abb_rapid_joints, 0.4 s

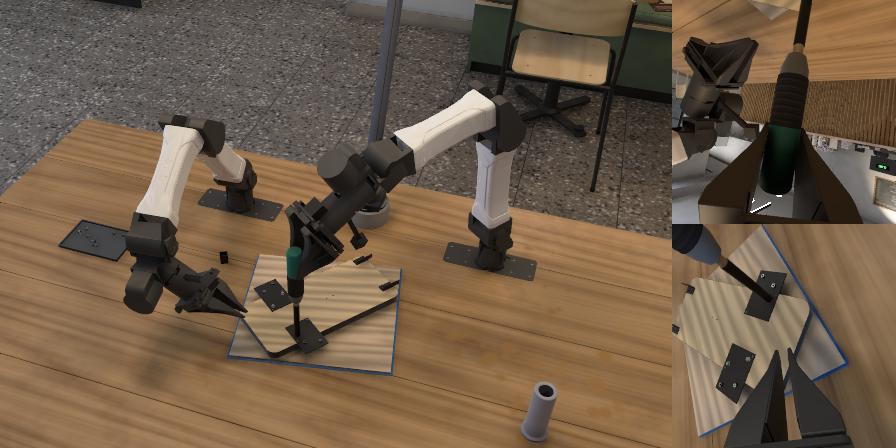R joints 4 38 81 71 44 103, 455 -117 87, -17 70 -69, 94 -9 -32, 9. L joints 40 6 96 21 90 0, 428 -9 207, 64 -54 -54, 65 76 -1, 30. Camera 1355 363 1150, -73 -24 -64, -32 95 1
T_ROB_R: MoveAbsJ [4.5,37.6,81.1,70.8,44.3,103.5], vmax, fine, tool0;
T_ROB_R: g_MoveTo 8.9;
T_ROB_L: MoveAbsJ [39.9,6.0,95.7,21.2,89.6,0.1], vmax, fine, tool0;
T_ROB_L: g_MoveTo 29.8;

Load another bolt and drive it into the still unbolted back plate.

T_ROB_R: MoveAbsJ [-4.7,32.5,85.1,69.4,52.4,103.4], vmax, fine, tool0;
T_ROB_L: MoveAbsJ [39.9,6.0,96.2,20.6,89.5,0.1], vmax, fine, tool0;
T_ROB_L: g_MoveTo 19.8;
